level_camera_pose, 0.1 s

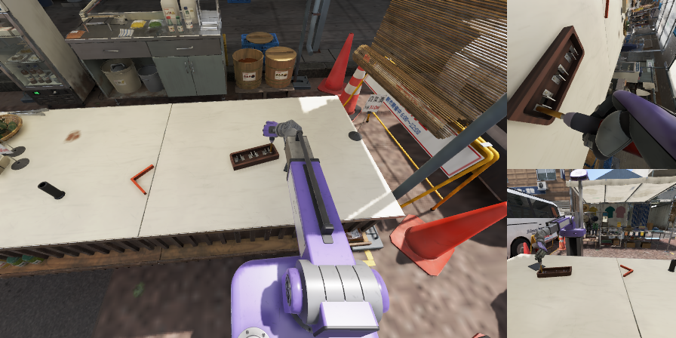R 101 744 777, 23 70 68, -97 12 21, 5, tips 13 35 120, 20 61 122, 4 49 119, -12 53 120, -28 55 107. Base. Head -5 54. Camera 1653, 0 81 59, 100 0 0
R525686444523570568403512521005t500500500i500500500m500500500r500500500l500500500 B500500500 E500500

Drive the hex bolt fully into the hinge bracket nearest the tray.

R525687444523570568403512521001t506529486i500480494l500501500
